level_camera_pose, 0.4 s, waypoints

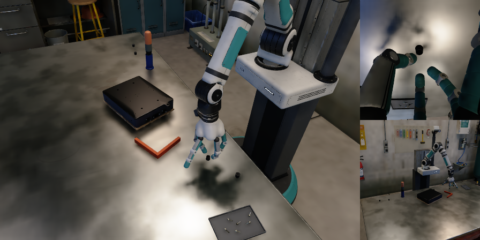R 129 721 664, 11 99 -11, 85 -15 -50, 28, tips 0 -22 147, 112 -36 129, 13 17 147, -13 18 147, -112 -36 130. Base. Camera 773, 2 65 76, 100 -2 0
R532680416511599489585485450028t500500500i500500500m500500500r500500500l500500500 B500500500

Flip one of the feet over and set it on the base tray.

R532685418500600500596500473028
